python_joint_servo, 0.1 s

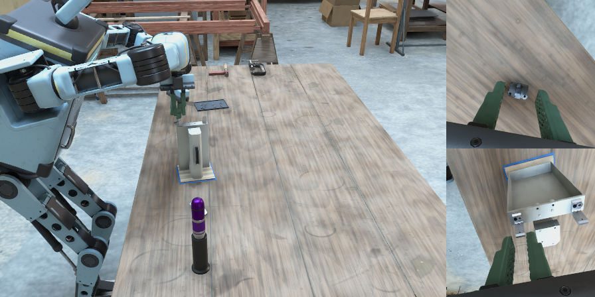R joints 129 10 -100 100 -82 100 -12, 436 -50 228, 5 -34 -94, 99 16 -1, 17. L joints 90 67 -86 114 -97 79 -101, 392 326 46, -14 -9 -99, -54 84 0, 40. Torso joints 421. Base. Camera 533 -1383 831, 3 87 -49, 100 -4 -1
right.servo_j([2.252, 0.177, -1.748, 1.747, -1.426, 1.748, -0.203])
right.gripper.move(0.017)
left.servo_j([1.575, 1.176, -1.498, 1.988, -1.688, 1.375, -1.767])
left.gripper.move(0.040)
torso.move(0.421)
base.move(0.000, 0.000, 0.000)

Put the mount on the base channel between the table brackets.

right.servo_j([2.255, 0.177, -1.745, 1.745, -1.423, 1.751, -0.204])
